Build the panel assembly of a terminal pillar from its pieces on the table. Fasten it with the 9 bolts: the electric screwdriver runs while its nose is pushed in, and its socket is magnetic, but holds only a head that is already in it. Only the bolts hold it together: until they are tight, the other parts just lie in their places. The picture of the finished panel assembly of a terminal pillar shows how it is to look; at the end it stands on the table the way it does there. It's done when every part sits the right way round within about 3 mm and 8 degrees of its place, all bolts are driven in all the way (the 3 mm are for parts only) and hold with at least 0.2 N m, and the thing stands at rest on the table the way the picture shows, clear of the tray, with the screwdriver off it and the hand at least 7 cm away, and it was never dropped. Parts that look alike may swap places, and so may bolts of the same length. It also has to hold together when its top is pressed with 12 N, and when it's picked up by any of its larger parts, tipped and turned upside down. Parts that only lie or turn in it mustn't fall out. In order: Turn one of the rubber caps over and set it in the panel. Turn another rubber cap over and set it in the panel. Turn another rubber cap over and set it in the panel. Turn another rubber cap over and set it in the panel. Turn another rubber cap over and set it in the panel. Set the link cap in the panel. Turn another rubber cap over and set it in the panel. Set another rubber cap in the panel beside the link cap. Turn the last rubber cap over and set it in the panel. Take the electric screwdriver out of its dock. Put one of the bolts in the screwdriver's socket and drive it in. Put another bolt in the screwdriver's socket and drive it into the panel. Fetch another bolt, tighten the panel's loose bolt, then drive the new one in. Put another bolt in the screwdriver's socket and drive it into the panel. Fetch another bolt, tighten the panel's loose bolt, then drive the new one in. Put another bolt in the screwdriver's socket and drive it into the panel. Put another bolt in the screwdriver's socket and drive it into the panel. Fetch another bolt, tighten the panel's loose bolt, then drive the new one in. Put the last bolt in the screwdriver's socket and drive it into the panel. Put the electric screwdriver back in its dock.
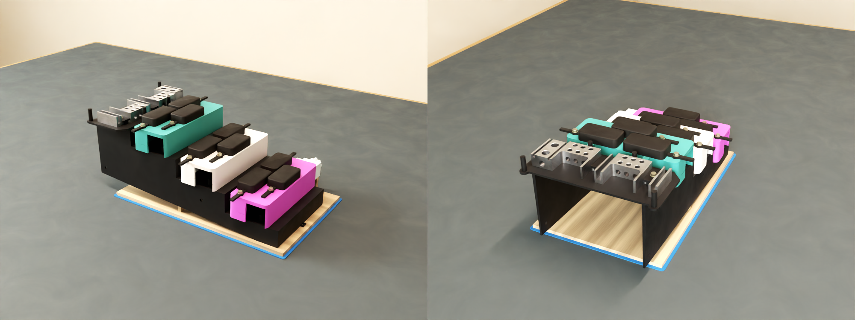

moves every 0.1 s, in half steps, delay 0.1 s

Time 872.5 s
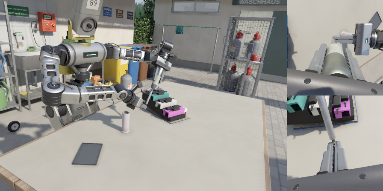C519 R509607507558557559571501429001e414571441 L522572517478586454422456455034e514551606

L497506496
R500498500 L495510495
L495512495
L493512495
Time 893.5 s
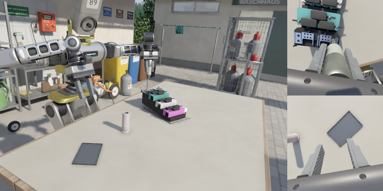C519 R447574444529594484450500413045e365541431 L513570572509598485415500448034e498544646

L500518500
L502518500
hold
hold
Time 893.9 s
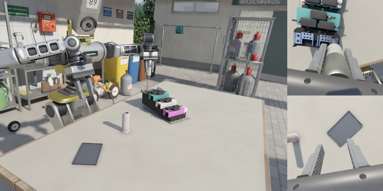C519 R447574444529594484450500413045e365541431 L513571572509598485415500448034e497544646

hold
L500518500
hold
hold
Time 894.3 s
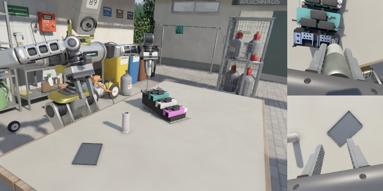C519 R447574444529594484450500413045e365541431 L513571572509598485415500448034e497544646

hold
hold
hold
hold
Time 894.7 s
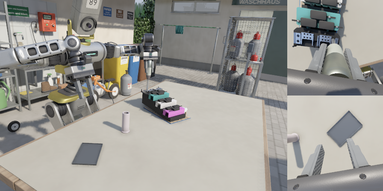C519 R447574444529594484450500413045e365542431 L513571572509598485415500448034e497544646

hold
hold
hold
hold
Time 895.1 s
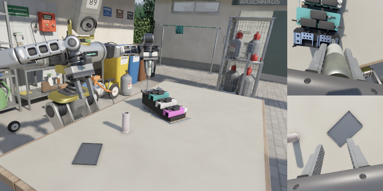C519 R447574444529594484450500413045e365541431 L513571572509598485415500448034e497544647

hold
hold
hold
hold
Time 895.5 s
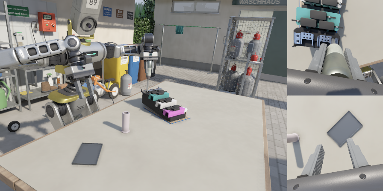C519 R447574444529594484450500413045e365541431 L513572572509598485415500448034e497544647

hold
hold
hold
hold
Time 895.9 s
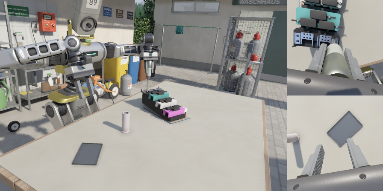C519 R447574444529594484450500413045e365541431 L513572572509598485415500448034e497544647

hold
hold
hold
hold
